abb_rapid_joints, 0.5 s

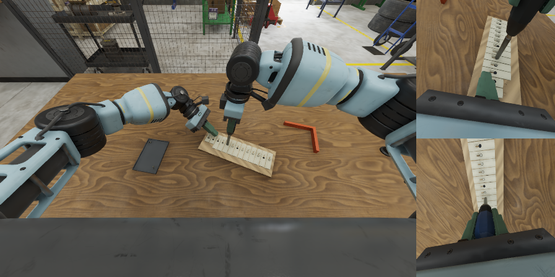R joints 116 24 -85 96 87 -94 -1, 509 -81 901, 1 0 -100, -96 29 -1, 28. L joints 105 13 -99 54 -41 64 -92, 558 -29 791, -31 -70 -64, -92 40 0, 0. Torso joints 375. Base. Head 0 55. Camera 197 0 1266, 58 0 -82, 0 -100 0
T_ROB_R: MoveAbsJ [115.9,24.4,-85.0,96.5,87.0,-93.9,-1.4], vmax, fine, tool0;
T_ROB_R: g_MoveTo 28.4;
T_ROB_L: MoveAbsJ [105.1,12.8,-98.8,54.4,-41.0,63.9,-91.8], vmax, fine, tool0;
T_ROB_L: g_MoveTo 0.0;
Set_torso [375.0];
Set_base [0.0,0.0,0.0];
Set_head [-0.1,54.9];

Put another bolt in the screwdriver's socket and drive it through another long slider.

T_ROB_R: MoveAbsJ [115.4,24.5,-85.2,96.5,86.6,-93.3,-1.5], vmax, fine, tool0;
T_ROB_R: g_MoveTo 0.0;
T_ROB_L: MoveAbsJ [104.9,12.6,-98.9,54.0,-41.1,64.0,-91.8], vmax, fine, tool0;
T_ROB_L: g_MoveTo 2.3;
Set_base [0.0,0.1,0.0];
